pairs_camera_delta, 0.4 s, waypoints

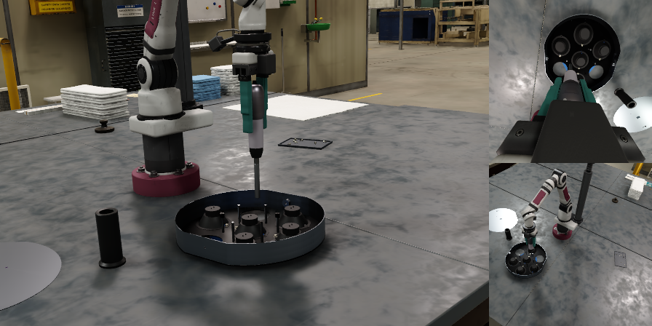R 20 -74 1080, 3 96 26, -60 23 -77, 35. Camera 435, -5 -96 -27

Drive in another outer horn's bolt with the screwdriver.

position x=+45 y=+15 z=+19 rotation rx=-0.2 ry=-0.1 rz=+0.1 grip=-35
